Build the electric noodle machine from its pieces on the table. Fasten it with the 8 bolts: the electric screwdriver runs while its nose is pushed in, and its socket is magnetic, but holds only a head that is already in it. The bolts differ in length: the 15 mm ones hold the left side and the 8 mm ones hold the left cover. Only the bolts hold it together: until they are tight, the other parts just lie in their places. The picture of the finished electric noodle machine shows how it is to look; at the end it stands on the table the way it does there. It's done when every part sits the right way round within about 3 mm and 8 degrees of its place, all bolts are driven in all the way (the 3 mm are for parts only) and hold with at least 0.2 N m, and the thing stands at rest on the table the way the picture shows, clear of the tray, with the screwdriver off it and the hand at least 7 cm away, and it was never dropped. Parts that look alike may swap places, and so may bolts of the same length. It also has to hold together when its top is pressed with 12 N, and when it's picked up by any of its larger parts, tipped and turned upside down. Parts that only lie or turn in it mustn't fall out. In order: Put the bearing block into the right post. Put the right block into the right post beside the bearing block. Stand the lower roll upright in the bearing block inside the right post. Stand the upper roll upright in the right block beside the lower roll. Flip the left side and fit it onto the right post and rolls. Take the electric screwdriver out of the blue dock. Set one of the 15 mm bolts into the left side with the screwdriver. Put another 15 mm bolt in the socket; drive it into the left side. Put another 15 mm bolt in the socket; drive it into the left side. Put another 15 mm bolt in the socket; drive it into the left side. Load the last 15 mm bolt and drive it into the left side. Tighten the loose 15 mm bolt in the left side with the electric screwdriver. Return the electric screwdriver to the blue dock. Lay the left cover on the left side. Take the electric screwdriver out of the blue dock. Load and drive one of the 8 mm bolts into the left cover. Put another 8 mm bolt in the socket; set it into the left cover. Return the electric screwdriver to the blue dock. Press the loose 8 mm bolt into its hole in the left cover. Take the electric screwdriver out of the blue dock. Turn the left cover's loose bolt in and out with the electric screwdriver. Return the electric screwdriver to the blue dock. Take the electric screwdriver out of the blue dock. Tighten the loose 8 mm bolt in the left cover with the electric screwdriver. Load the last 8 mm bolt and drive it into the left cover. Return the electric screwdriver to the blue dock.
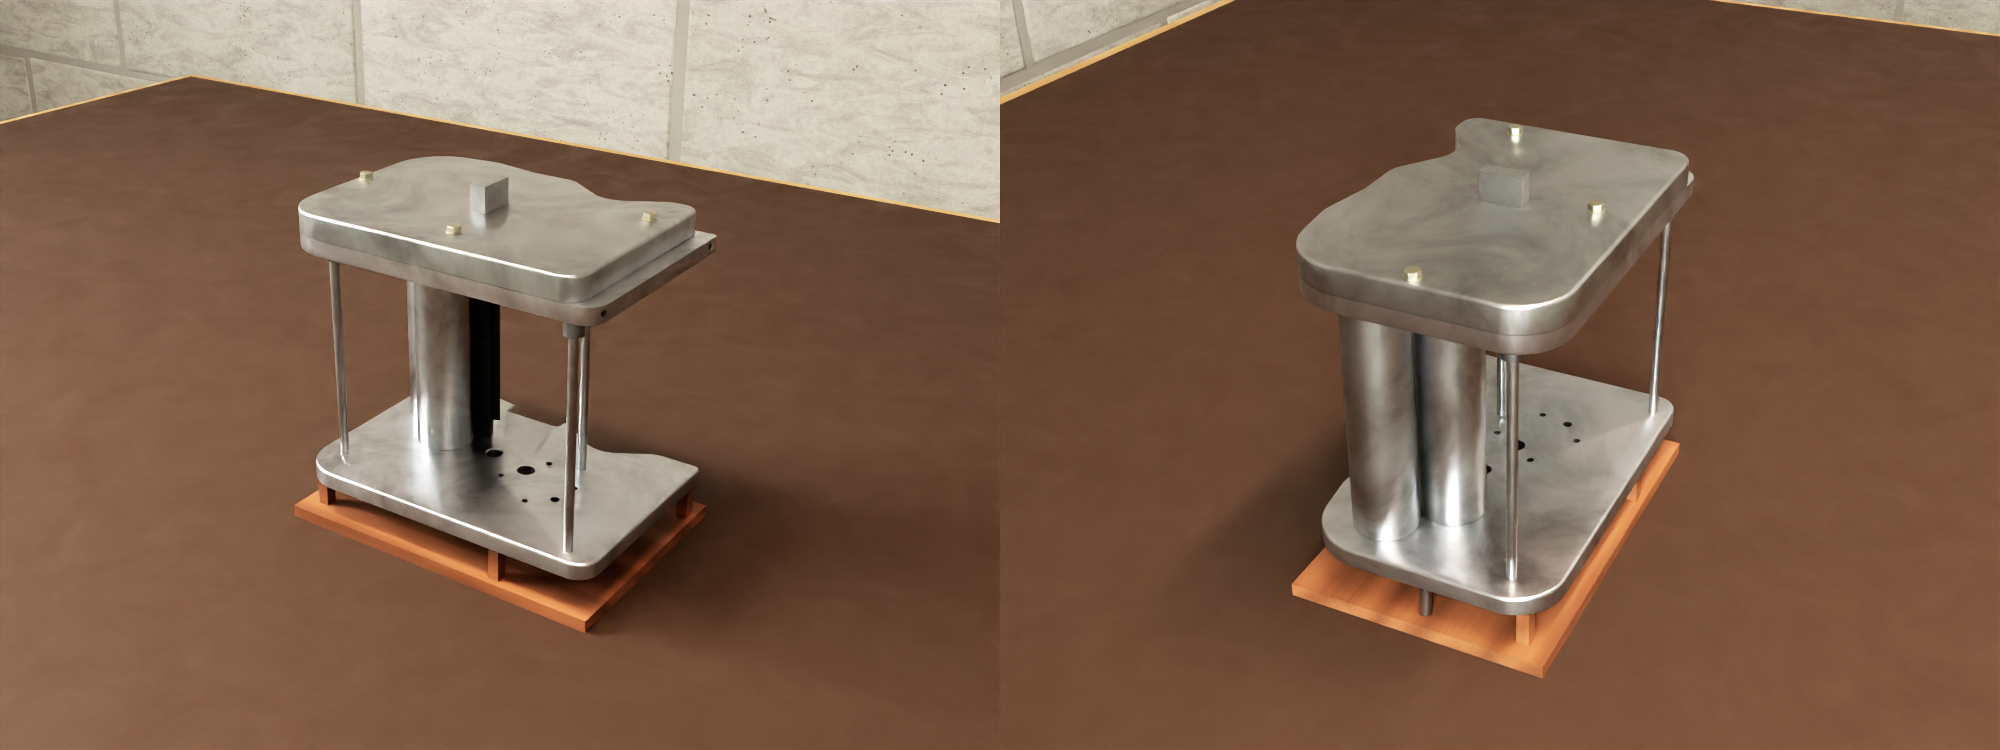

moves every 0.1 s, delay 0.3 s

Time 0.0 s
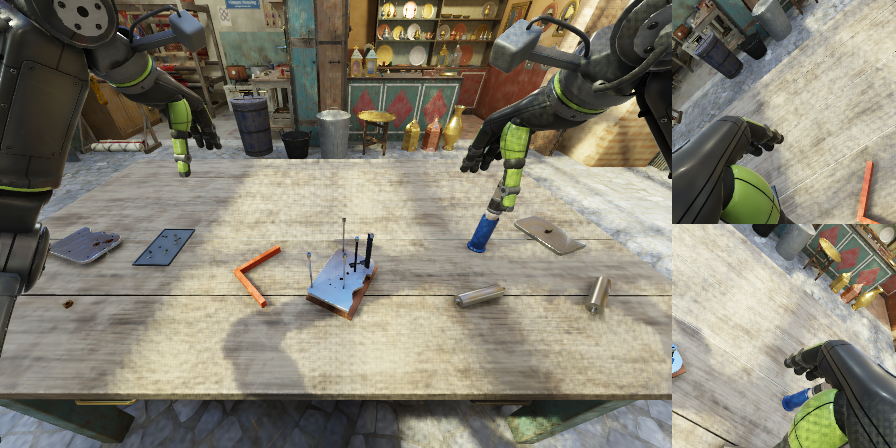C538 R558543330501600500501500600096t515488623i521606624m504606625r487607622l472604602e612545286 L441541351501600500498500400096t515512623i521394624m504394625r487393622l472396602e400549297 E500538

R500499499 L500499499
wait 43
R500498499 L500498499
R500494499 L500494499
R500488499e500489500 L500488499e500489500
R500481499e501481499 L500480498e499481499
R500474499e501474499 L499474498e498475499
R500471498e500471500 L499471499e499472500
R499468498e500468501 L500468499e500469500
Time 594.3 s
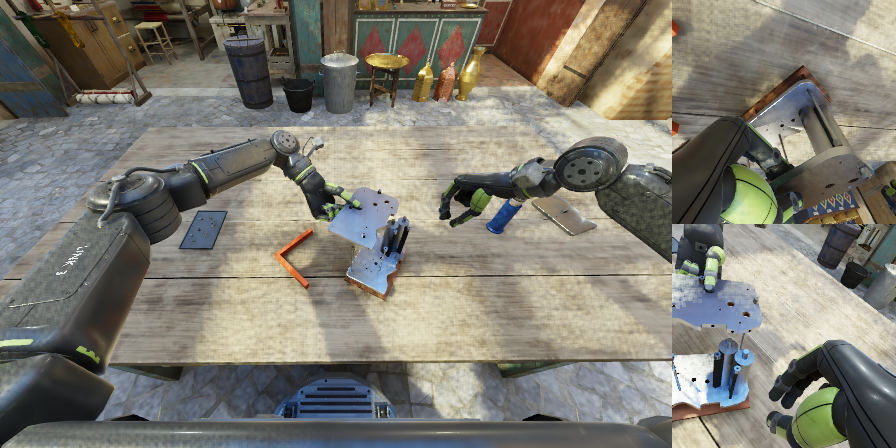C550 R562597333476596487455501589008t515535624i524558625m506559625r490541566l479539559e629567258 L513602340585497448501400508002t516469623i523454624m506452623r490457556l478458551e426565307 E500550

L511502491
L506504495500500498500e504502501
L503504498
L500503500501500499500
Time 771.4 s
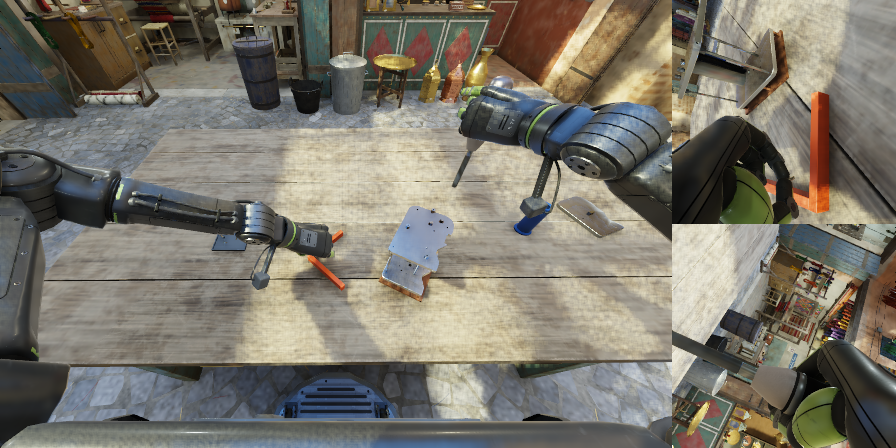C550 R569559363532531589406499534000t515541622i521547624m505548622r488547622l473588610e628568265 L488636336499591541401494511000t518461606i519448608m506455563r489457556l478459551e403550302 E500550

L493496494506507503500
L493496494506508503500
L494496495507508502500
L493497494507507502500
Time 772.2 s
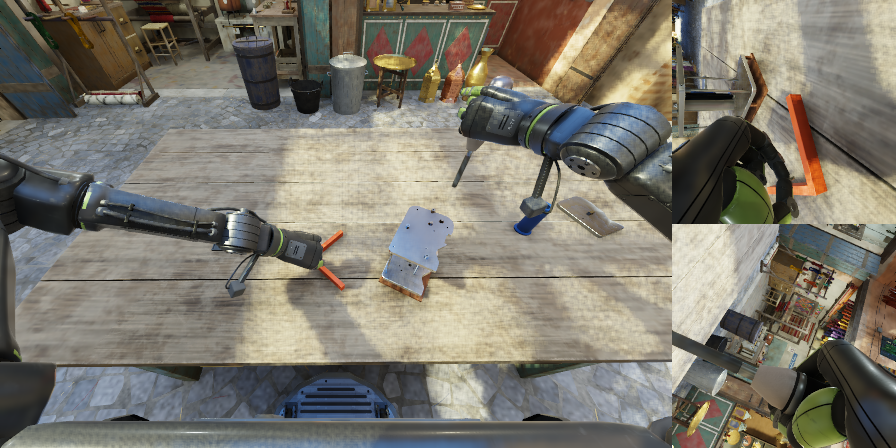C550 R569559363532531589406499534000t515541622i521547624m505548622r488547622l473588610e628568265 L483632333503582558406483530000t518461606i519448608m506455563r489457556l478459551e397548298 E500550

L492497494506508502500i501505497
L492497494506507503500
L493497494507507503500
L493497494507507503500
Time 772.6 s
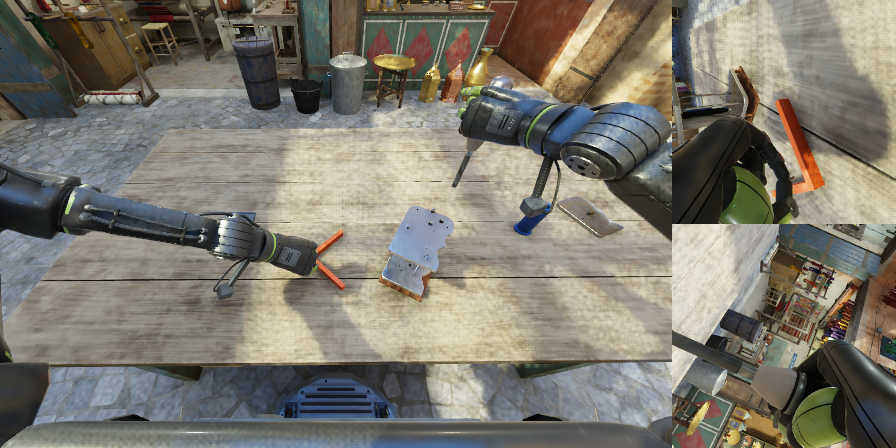C550 R569559363532531589406499534000t515541622i521547624m505548622r488547622l473588610e628568265 L480631331507576564411476538000t518460606i519448608m506455563r489457556l478459551e395546296 E500550

L492497494506507503500
L492496494506508502500
L492496493506508502500
L492497493506507503500e491502491
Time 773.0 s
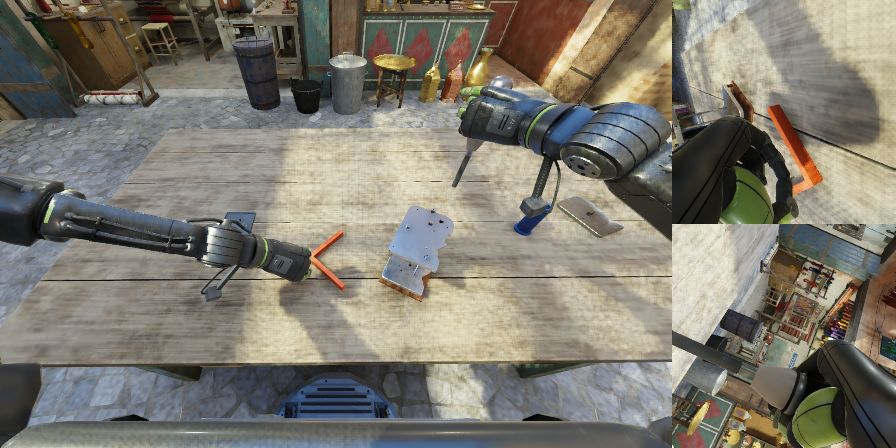C550 R569559363532531589406499534000t515541622i521547624m505548622r488547622l473588610e628568265 L477630328511570570416468545000t518460606i519448608m506455563r489457556l478459551e392545293 E500550

L493497494506507503500
L493498495506507503500e490506490
L493497495507508502500
L492497494506508502500e490505488
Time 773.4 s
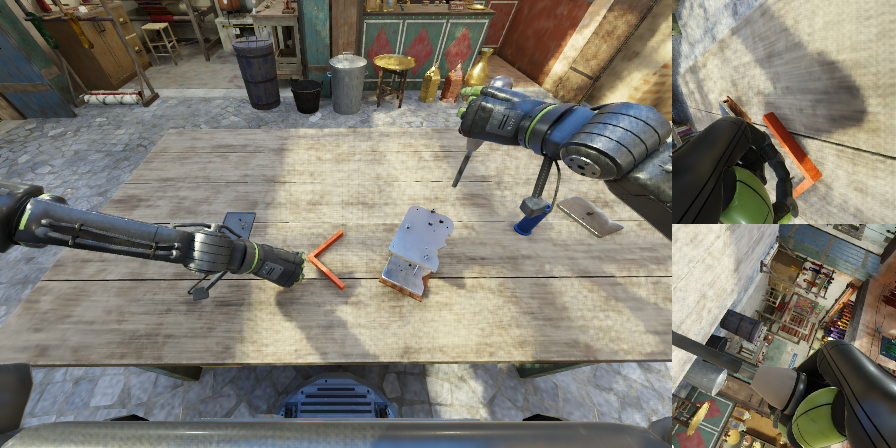C550 R569559363532531589406499534000t515541622i521547624m505548622r488547622l473588610e628568265 L475629326517564575423461551000t518460606i519448608m506455563r489457556l478459551e389544290 E500550

L492496495506507503500
L493498494506507503500e491504489
Re501498499 L493498494507507503500
L492497494507507502500e490505487
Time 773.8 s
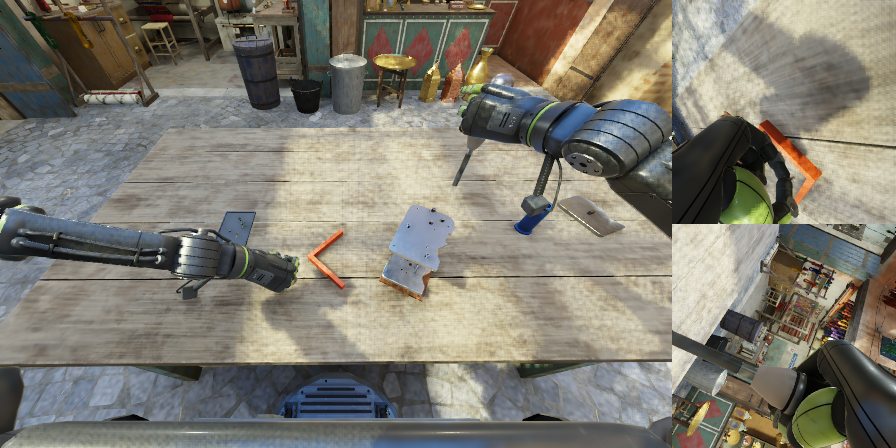C550 R569559363532531589406499534000t515541622i521547624m505548622r488547622l473588610e628568265 L472627325523558578431453555000t518460606i519448608m506455563r489457556l478459551e384545285 E500550

L492496494506508502500e490503486
L492498494506508503500
L493496496507507503500e493502488
L493496496506507503500e492503487
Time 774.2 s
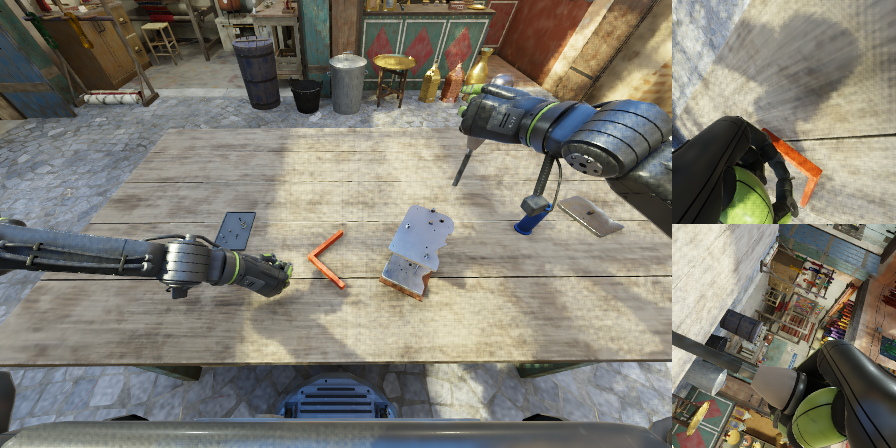C550 R569558363532531590406499534000t515541622i521547624m505548622r488547622l473588610e628567265 L469626323529551581439445557000t518460606i519448608m506455563r489457556l478459551e380547280 E500550

L493496495506507503500
L493497495506507502500e494501489
L494498495506507502500
L494498496505506502500e495501491
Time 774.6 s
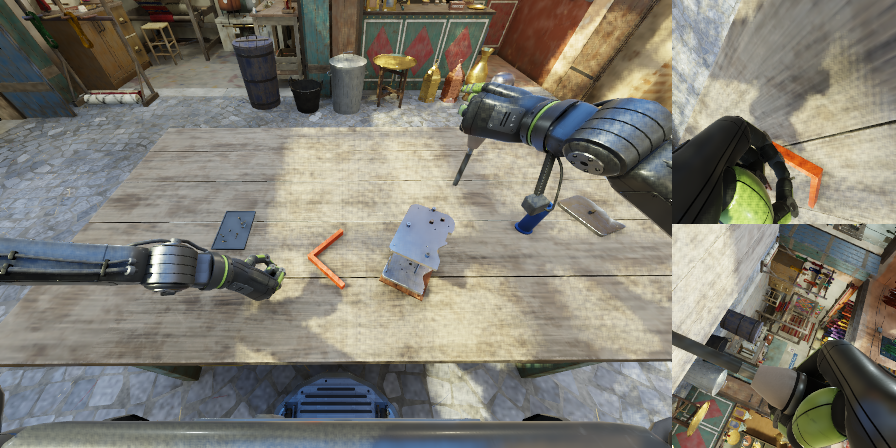C550 R572554362532531589406499534000t515541622i521547624m505548622r488547622l473588610e631563264 L470619320537545582448437558000t518460606i519448608m506455563r489457556l478459551e380543274 E500550

Re500502501 L495498496504505502500
L496498497503503501500
L498499498502502501500
hold
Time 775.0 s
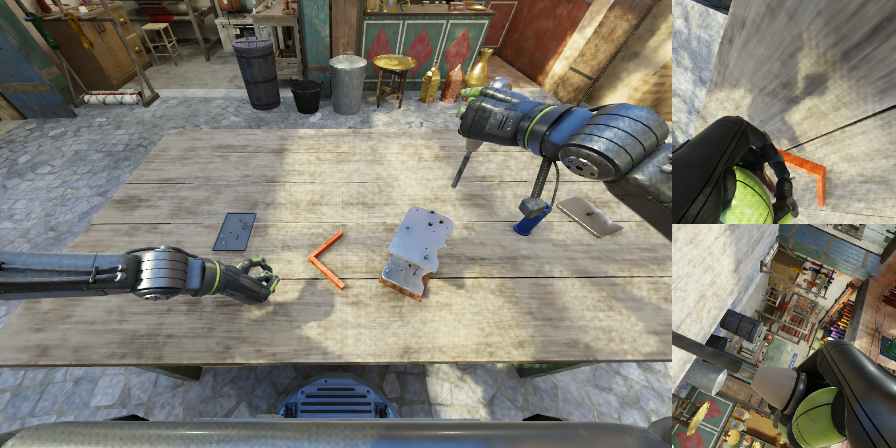C550 R569560363532531589406499534000t515541622i521547624m505548622r488547622l473588610e628567265 L464625319543539581456431557000t518460606i519448608m506455563r489457556l478459551e374549270 E500550

hold
hold
hold
hold
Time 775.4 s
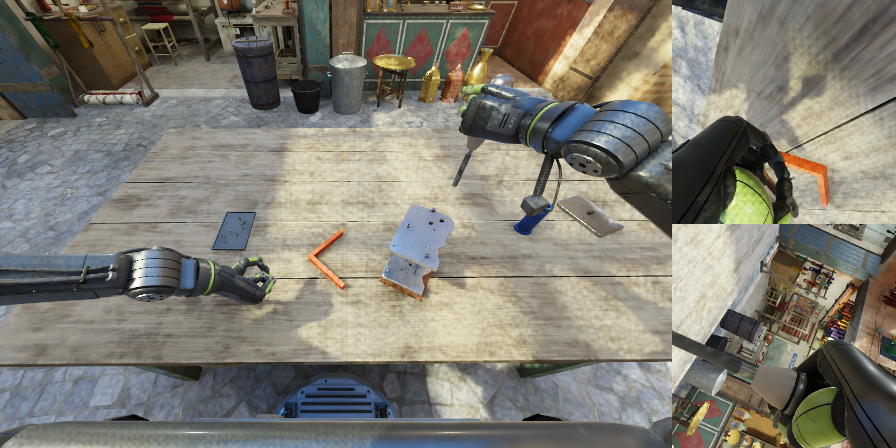C550 R569559363532531589406499534000t515541622i521547624m505548622r488547622l473588610e628567265 L463623319546537581459428556000t518460606i519448608m506455563r489457556l478459551e374549268 E500550

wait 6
R498498498
R494498496500501502500
R487498493501503504500
R477499490501505507500
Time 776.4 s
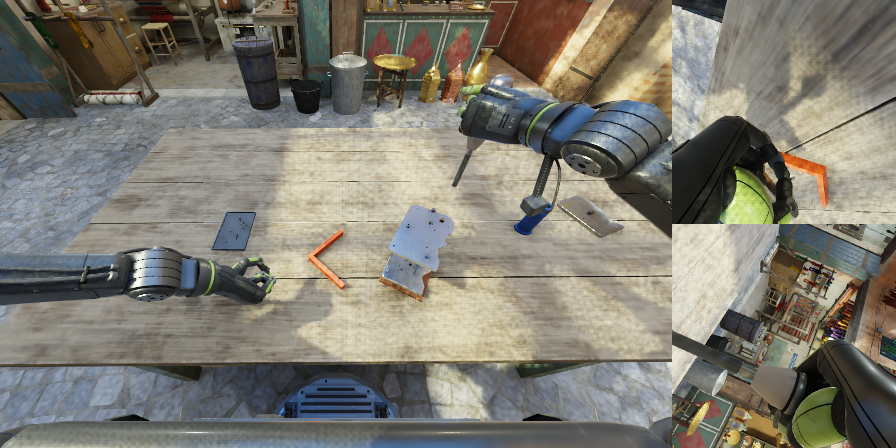C550 R569559363532531589406499534000t515541622i521547624m505548622r488547622l473588610e628567265 L463623319546537581459429556000t518460606i519448608m506455563r489457556l478459551e374549268 E500550

R468499487502506510500
R462501486504507513500
R458504484505507515500
R457511484506504516500
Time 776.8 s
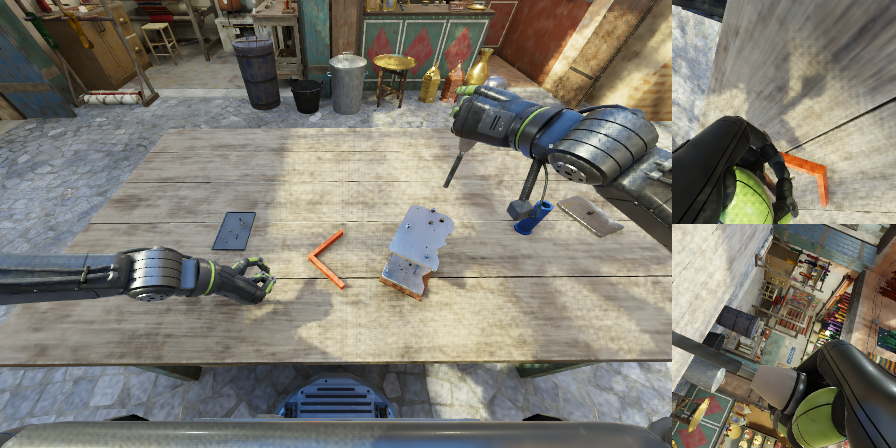C550 R563559361534532589408493538000t515541622i521547624m505548622r488547622l473588610e626570269 L463623319546537581459429556000t518460606i519448608m506455563r489457556l478459551e374549268 E500550

R458516483507501516500 Li501505496
R460519483507499516500
R462520482508497516500
R464522482507495516500 Lt500497499
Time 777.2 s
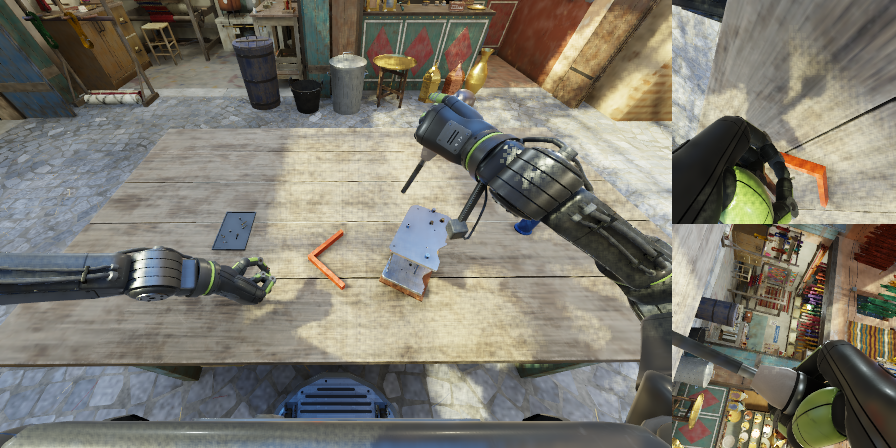C550 R546562355534533588415471544000t515541622i521547624m505548622r488547622l473588610e615583280 L463623319546537581459429556000t518460606i519448608m506455563r489457556l478459551e374549268 E500550

R467523482507493515500
R470524484507491515500
R471526486506490514500
R471528488505489514500e484530465
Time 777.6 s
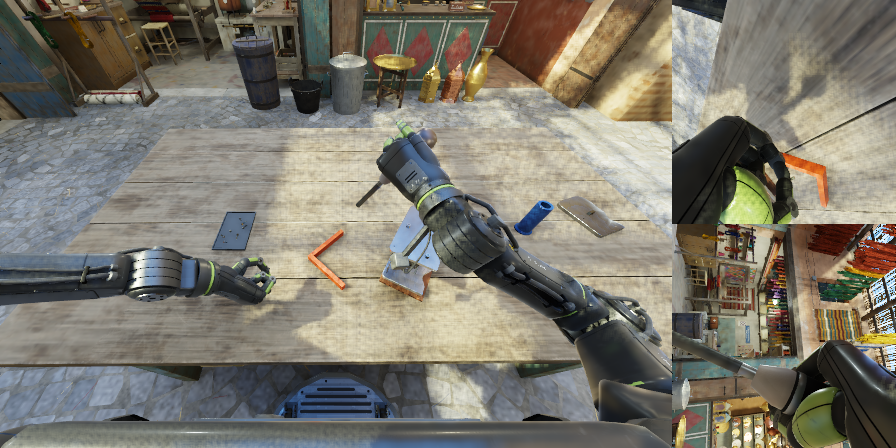C550 R528567348523530592423447537000t515541622i521547624m505548622r488547622l473588610e602599278 L462620319546537581459429557000t518460606i520448608m506455563r489457556l478459551e372545269 E500550

R471530489505488514500 L500499499
R472532489505487513500
R475530489504488512500e470527453
R482523491502490509500
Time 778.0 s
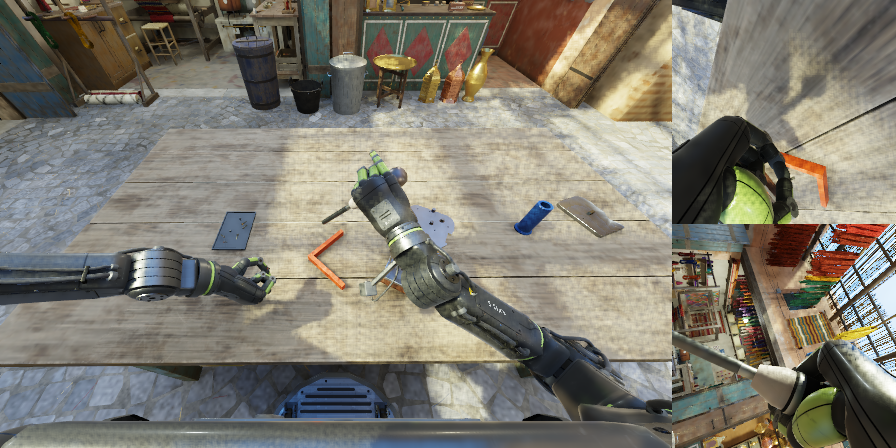C550 R514579343504525597433429521000t515541622i521547624m505548622r488547622l473588610e594614264 L462620319546537581459429557000t518460606i520448608m506455563r489457556l478459551e372545269 E500550

R488514494502493506500
R491510496501495504500e453517461
R490512497500496503500e427515451
R492514496500496503500
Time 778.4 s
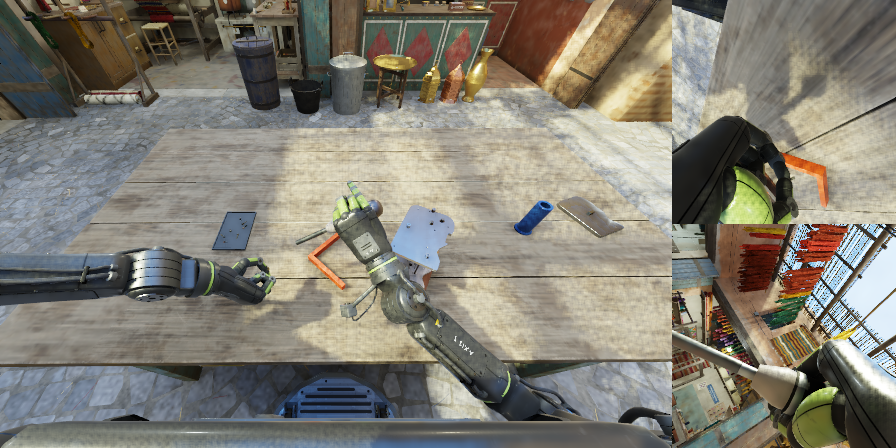C550 R503591339484518597444418506000t515541622i521547624m505548622r488547622l473588610e582625245 L462620319546537581459429557000t518460606i520448608m506455563r489457556l478459551e372545269 E500550

R491518495500496503500
R492515495501497503500e465495482
R494511497501498502500e486497493
R497507499
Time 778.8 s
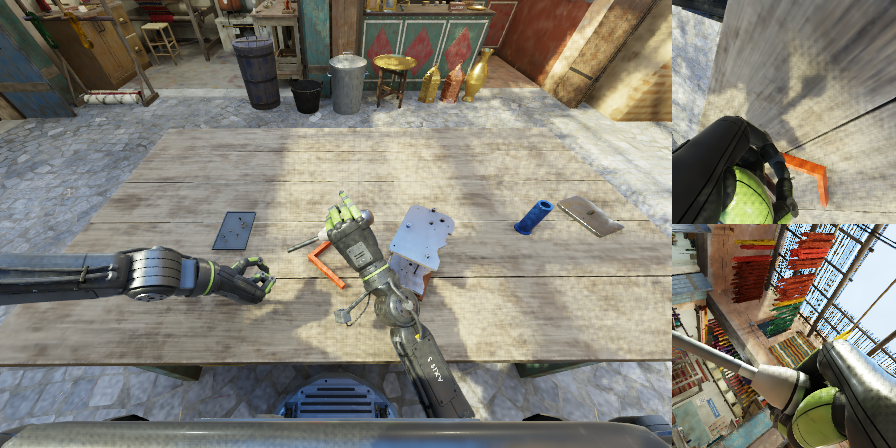C550 R498597338476516596448415502000t515541622i521547624m505548622r488547622l473588610e554630227 L462620319546537581459429557000t518460606i520448608m506455563r489457556l478459551e372545269 E500550

R499504500e503501501
R499502500
hold
hold
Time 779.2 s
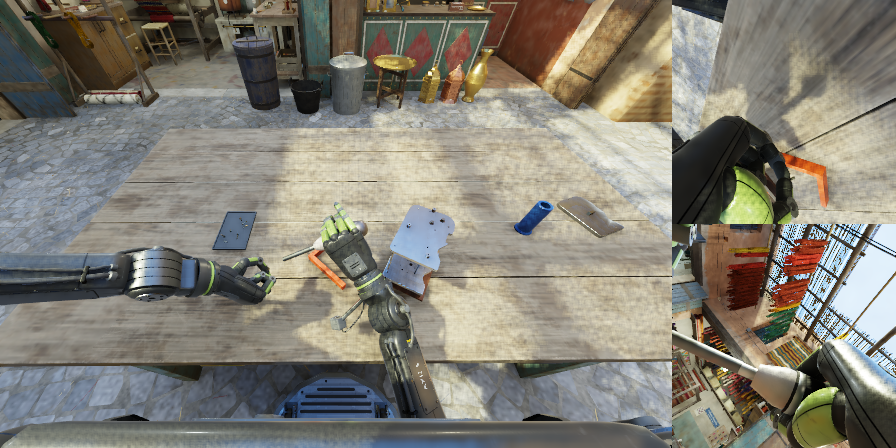C550 R496602336473513595450413498000t515541622i521547624m505548622r488547622l473588610e544629222 L462620319546537581459429557000t518460606i520448608m506455563r489457556l478459551e373545269 E500550

hold
hold
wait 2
R501499499
hold
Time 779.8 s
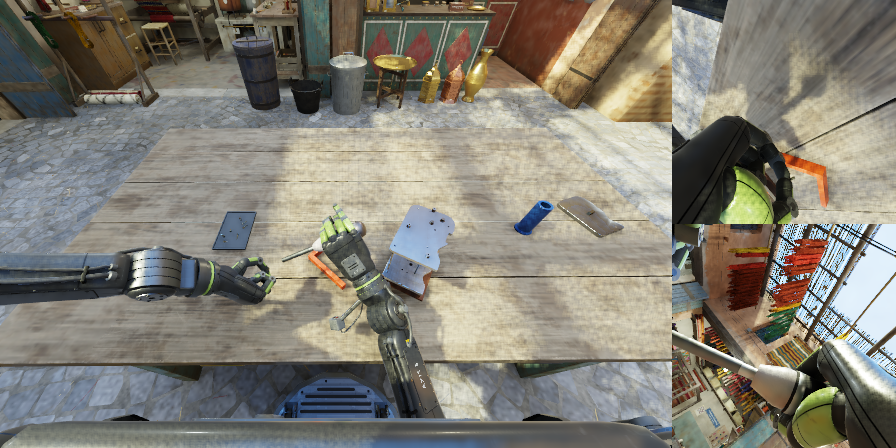C550 R495603336473514595450413498000t515541622i521547624m505548622r488547622l473588610e544629222 L462620319546537581459429557000t518460606i520448608m506455563r489457556l478459551e373545269 E500550

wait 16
L502500502
L503501505e501506503
Re505501502 L505504507501500500500
L505505508
L506505509
L507502509e505506509
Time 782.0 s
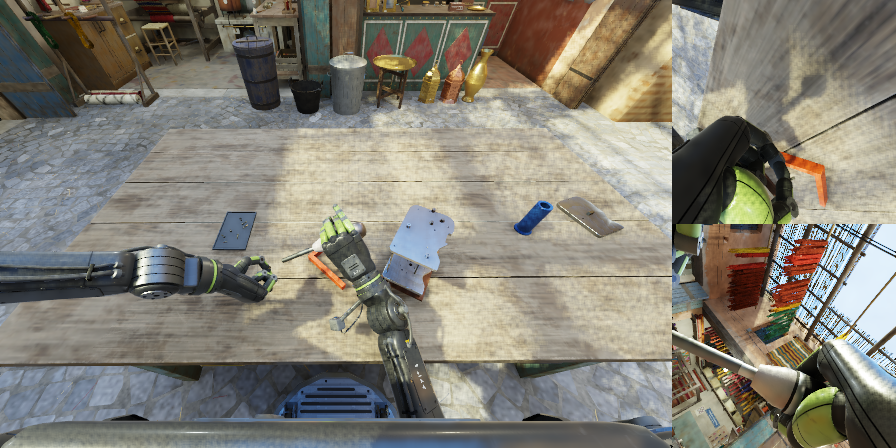C550 R495603336473513595451413498000t515541622i521547624m505548622r488547622l473588610e544629222 L463620321546537581459428556000t518460606i520448608m506455563r489457556l478459551e373546270 E500550

Re501500501 L507502507
L505501505e502507504
L504499503t501497499
L501501501
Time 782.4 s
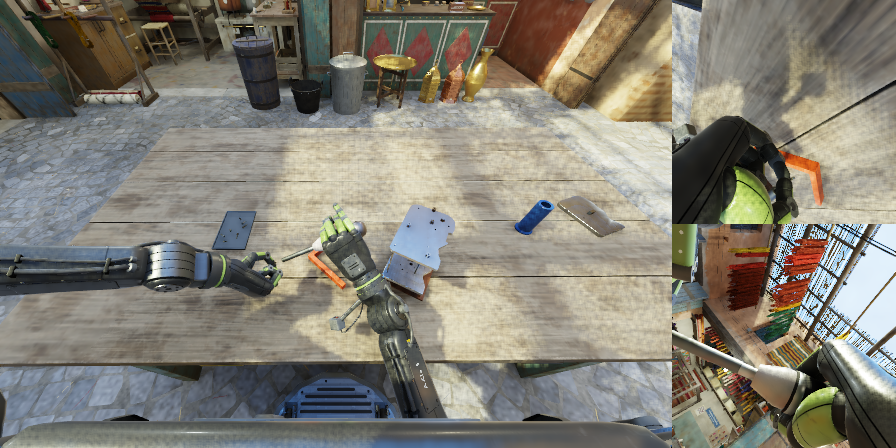C550 R495603336473514595450413498000t515541622i521547624m505548622r488547622l473588610e546629222 L465622325546537581459428556000t518460606i520448608m506455563r489457556l478459551e375548274 E500550

L501499501
hold
hold
hold
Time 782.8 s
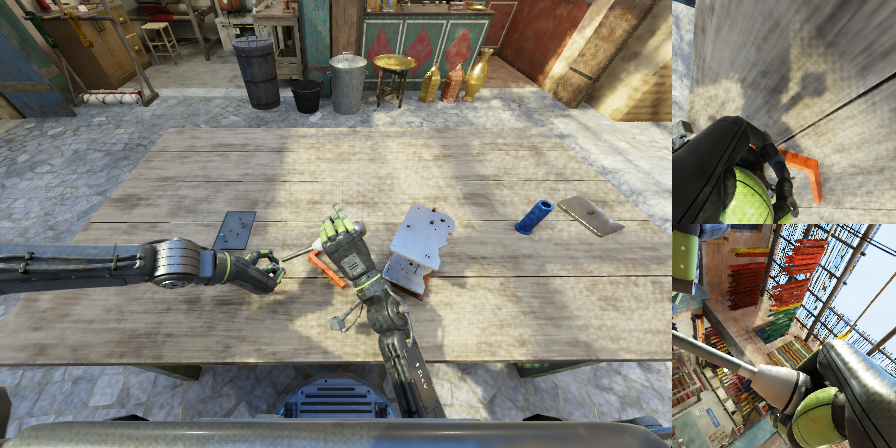C550 R495602336473514595450413498000t515541622i521547624m505548622r488547622l473588610e545629222 L466622326546537581459428556000t518460606i520448608m506455563r489457556l478459551e375550275 E500550

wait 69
L502498499
L504497498
L505496498
Rt509523490 L506497499
L505497499
L504498499
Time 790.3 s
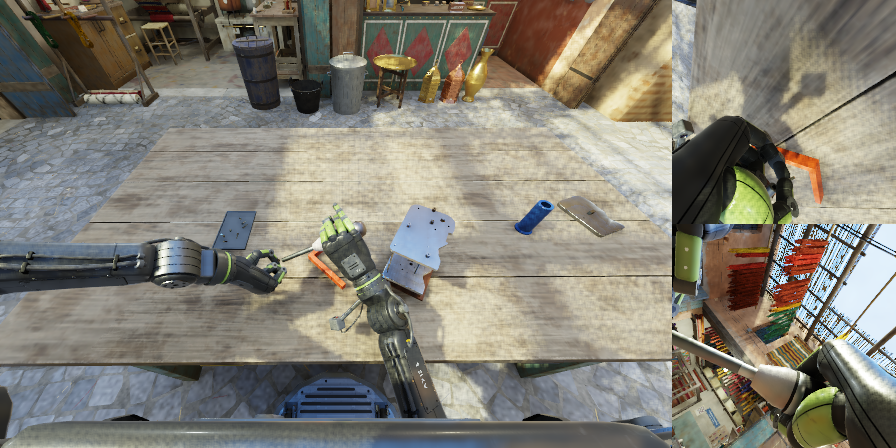C550 R495602336473514595450413498000t515541622i521547624m505548622r488547622l473588610e545629222 L467622326546537581459428556000t518460606i520448608m506455563r489457556l478459551e376550276 E500550

L503498500
L502498500
hold
L502499500
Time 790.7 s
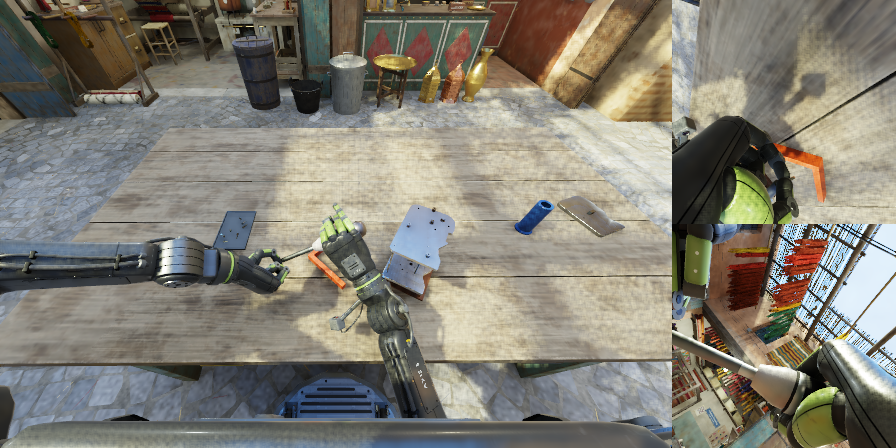C550 R495602336473514595450413498000t515541622i521547624m505548622r488547622l473588610e545629222 L468621326546537581459428556000t518460606i520448608m506455563r489457556l478459551e376551276 E500550

Lt500497499
L502499500
L502499501
hold
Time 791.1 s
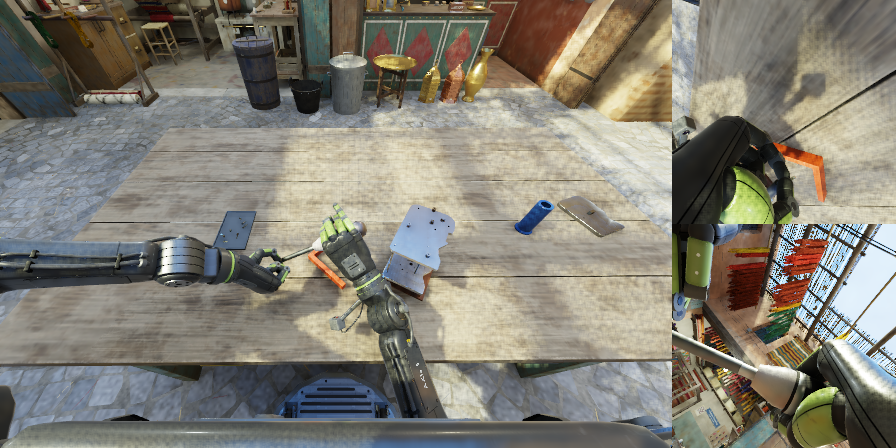C550 R495602336473514595450413498000t515541622i521547624m505548622r488547622l473588610e545629222 L469621326546537581459428556000t519460606i520448608m506455563r489457556l478459551e376550277 E500550

hold
hold
hold
Lt499497499
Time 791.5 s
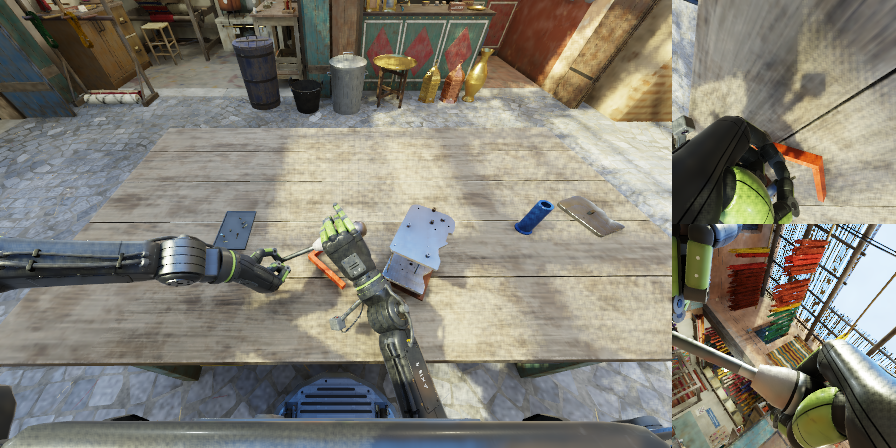C550 R495602336473514595450413498000t515541622i521547624m505548622r488547622l473588610e546629222 L469621326546537581459428556000t519461606i520448608m506455563r489457556l478459551e376551277 E500550

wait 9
L501499499500499501500
L502499499498496504500
L502498499495491507500
L502498499493488509500
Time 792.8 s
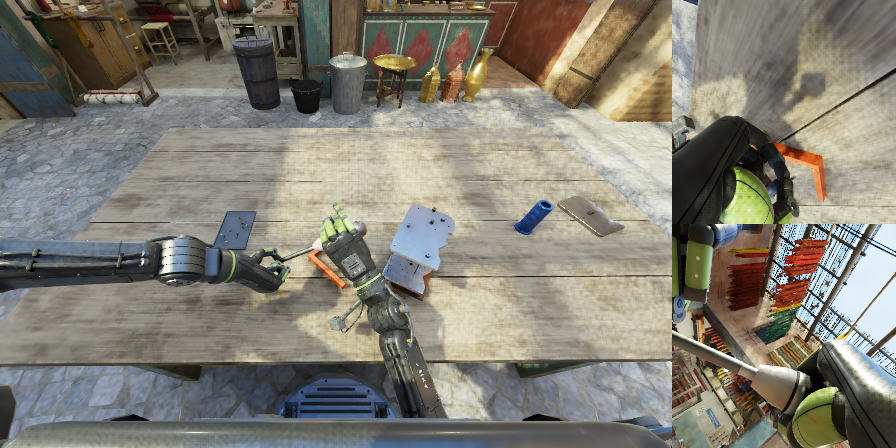C550 R495602336473514595450413498000t515541622i521547624m505548622r488547622l473588610e546629222 L469621326546537581459428556000t519461606i520448608m506455563r489457556l478459551e376551277 E500550

L502498499493488510500
L502497499493488510500
L502497499493488509500
L502498500490494507500
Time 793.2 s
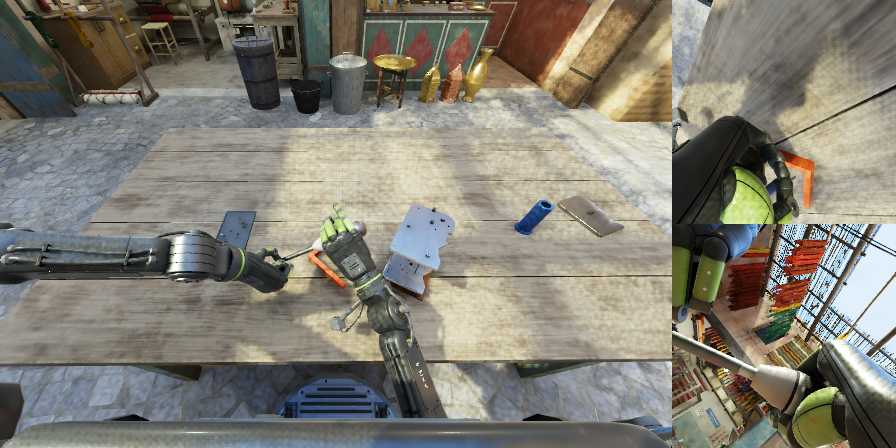C550 R495602336473514595450413498000t515541622i521547624m505548622r488547622l473588610e546629222 L468621326531547583459428556000t518461606i520448608m506455563r489457556l478459551e379551281 E500550

L501499501486503504500
L500499501484508501500
L500498501484509500500
L500498501484509500500
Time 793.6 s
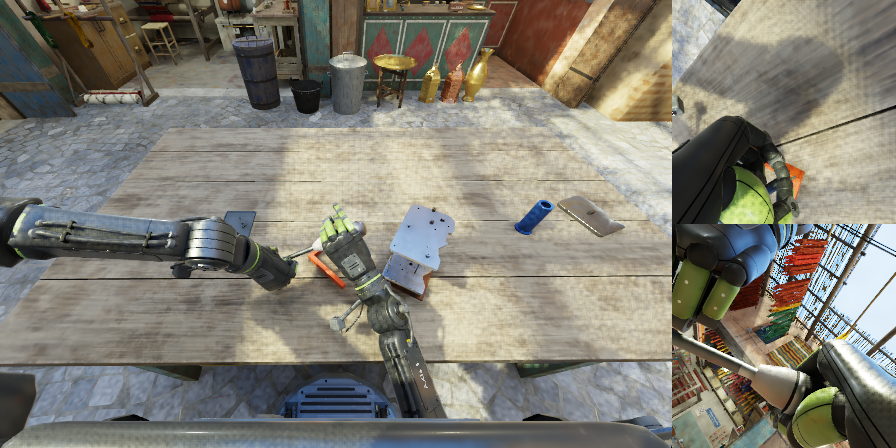C550 R495602336473514595450413498000t515541622i521547624m505548622r488547622l473588610e545629222 L468621326517562576462432563000t518461606i520448608m506455563r489457556l478459551e386546290 E500550

L501498501483510500500
L501498500483510500500
L501499500484509500500
L501498499489506500500
